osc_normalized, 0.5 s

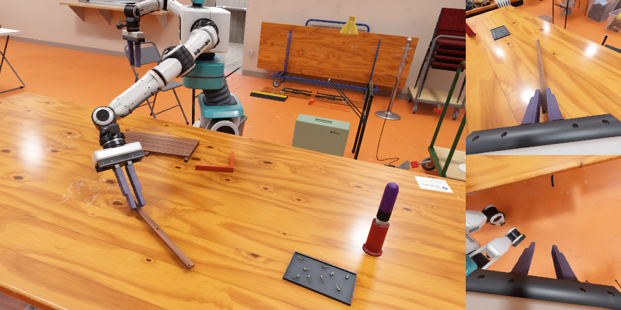R 375 -249 178, -1 0 -100, 64 -77 0, 44. L 284 846 30, -36 61 -71, 86 50 0, 15. Base. Camera 190 1635 570, -18 -88 -44, -98 17 7

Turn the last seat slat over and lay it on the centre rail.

[0.000, 0.000, 0.000, 0.000, 0.000, 0.000, 0.31, 0.268, -0.384, 0.079, 0.000, 0.000, 0.000, 1.00, 0.000, 0.000, 0.000]
